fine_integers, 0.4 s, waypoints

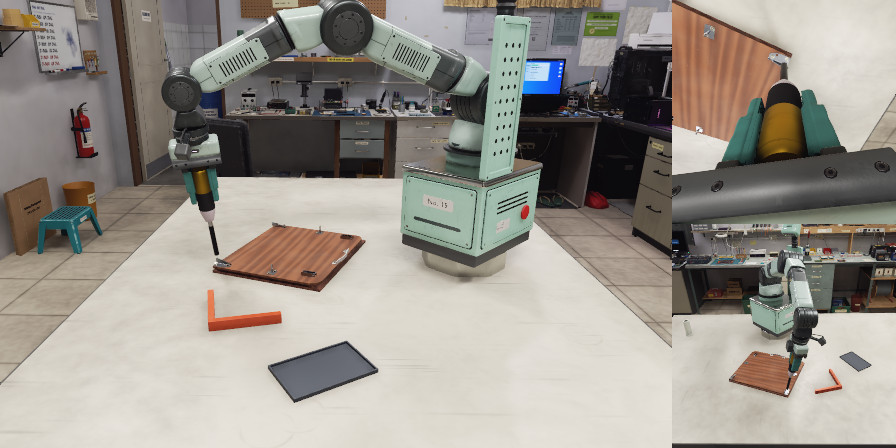R 334 486 189, 8 -18 -98, 52 85 -11, 34. Camera -596 1012 487, 67 -66 -33, -70 -72 1
33396,48641,18944,8005,28971,-2223,3439

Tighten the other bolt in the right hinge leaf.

33465,49626,18852,7899,28602,-2683,46
